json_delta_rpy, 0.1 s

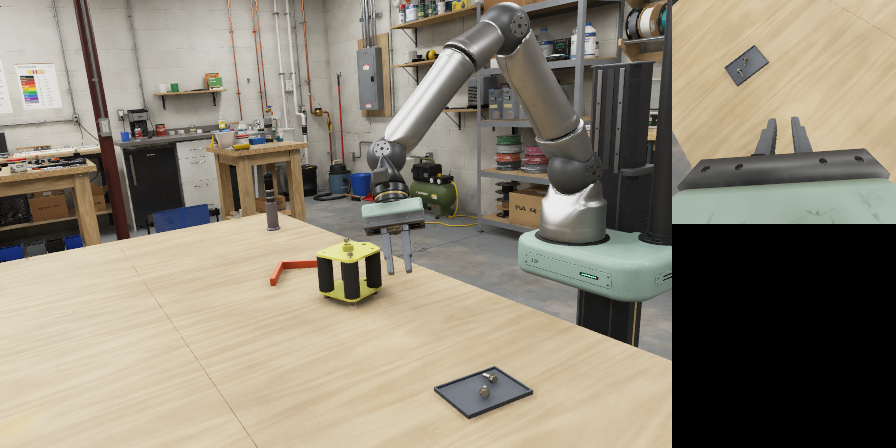R 594 47 124, 28 50 -82, 78 -61 -10, 20. Base. Camera 1106 738 426, -48 -85 -24, -86 50 -7

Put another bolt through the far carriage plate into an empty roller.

{"arm": {"position": {"x": 4.3, "y": 20.6, "z": -6.3}, "rotation": {"roll": -2.2, "pitch": 2.0, "yaw": -0.9}}}
